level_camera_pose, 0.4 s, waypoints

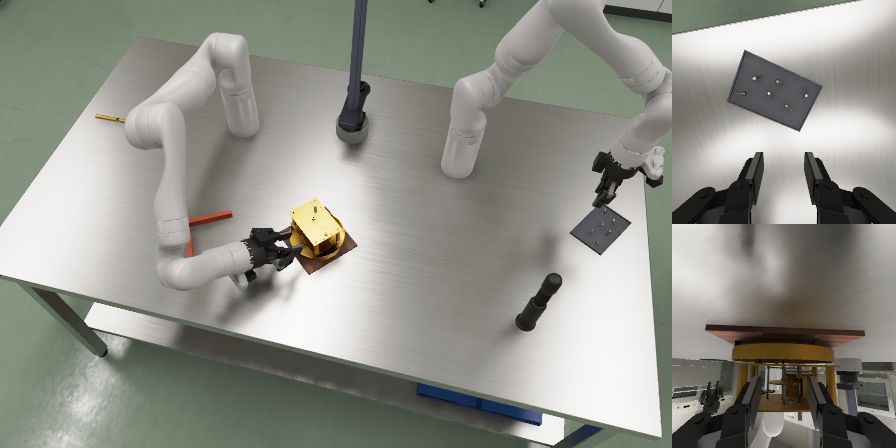R -131 1171 726, 71 46 53, -61 2 79, 44. L 647 1086 811, -1 100 0, -40 -1 -92, 40. Camera 1235, -1 83 56, 100 1 0
R467793431571546553439502579044 L662772453499600500460499408040

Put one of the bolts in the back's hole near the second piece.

L672780453500600500474500403040
